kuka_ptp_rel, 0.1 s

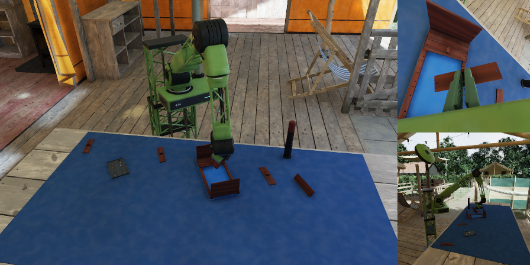R joints 8 52 114 17 52 -42, 645 -27 108, -55 32 -77, -17 86 48, 7. Torso joints 727. Base. Camera 1716 -671 1097, -75 36 -56, 45 89 -3

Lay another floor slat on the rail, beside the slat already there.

PTP_REL {A1 -0.07, A2 0.84, A3 0.35, A4 -2.00, A5 -0.31, A6 6.68}
GRIP(0.2)
